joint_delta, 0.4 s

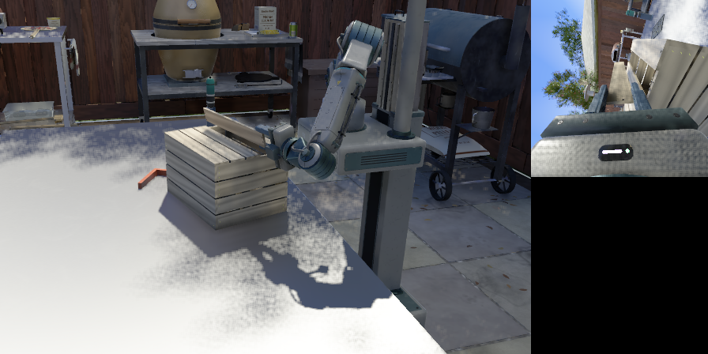R joints -70 60 -20 82 -46 106 36, 437 289 237, 28 -96 -1, -25 -6 -97, 42. Torso joints 529. Base. Camera 855 1555 662, -30 -88 -37, -95 31 2

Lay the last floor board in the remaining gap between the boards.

R511490519525492504256490 T501 B500500500
